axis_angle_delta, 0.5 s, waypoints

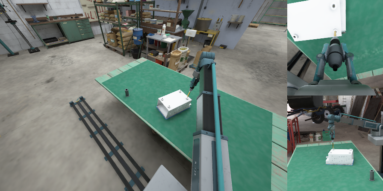R 744 353 304, 0 1 -100, 92 -40 0, 29. Base. Head 44 46. Camera 13 226 811, 50 48 -72, 69 -72 0

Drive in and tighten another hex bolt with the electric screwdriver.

position: -0.1 -0.4 -0.7; rotation: -0.02 -0.02 -1.00 13.9; gripper: 0.0
